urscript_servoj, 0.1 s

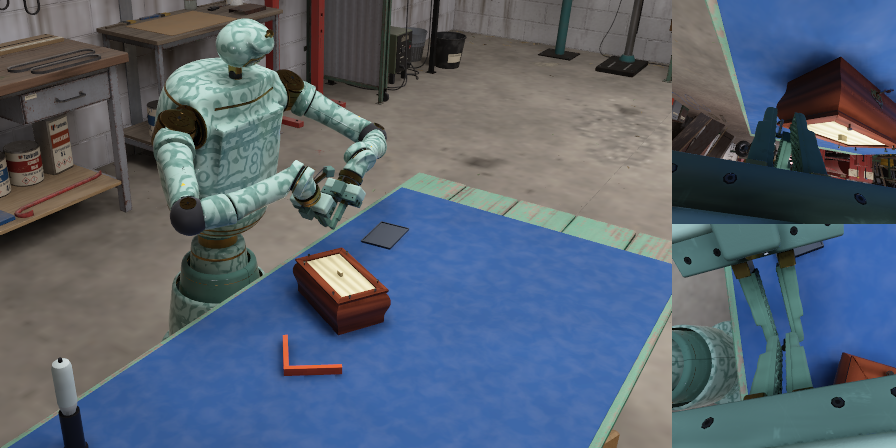R joints 75 43 -69 116 109 -78 -1, 448 -55 149, 0 59 -81, 100 0 0, 6. L joints 69 31 -69 110 99 -67 -4, 449 -34 132, 0 -72 -69, 100 0 0, 16. Torso joints 258. Base. Camera 1489 -1600 1087, -49 75 -45, 83 55 2
servoj([1.3041, 0.7422, -1.2105, 2.0247, 1.9055, -1.3690, -0.0137]) # right
rq_move(241) # right
servoj([1.1987, 0.5371, -1.2113, 1.9143, 1.7256, -1.1716, -0.0623]) # left
rq_move(219) # left
set_torso([0.258])
set_base([0.000, 0.000, 0.0000])

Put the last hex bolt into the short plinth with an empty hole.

rq_move(254) # right
servoj([1.1986, 0.5368, -1.2115, 1.9147, 1.7250, -1.1715, -0.0610]) # left
rq_move(217) # left
set_base([0.000, 0.000, -0.0001])
